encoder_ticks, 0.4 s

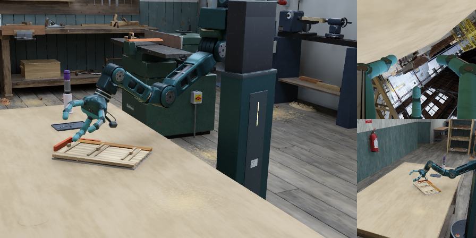R joints -92 56 66 -6 -91 -38, 21 724 151, -34 84 -42, -54 19 82, 87, tips 0 -52 153, 45 26 153, -45 26 153. Torso joints 486. Base. Camera -1281 1561 593, 68 -68 -26, -70 -71 3
1003,2685,2796,1982,1018,1616,87,0,-52,153,45,26,153,-45,26,153,486,0,0,2048

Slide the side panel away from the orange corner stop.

995,2693,2809,1929,999,1238,97,0,-56,153,48,28,153,-49,28,153,486,0,0,2048
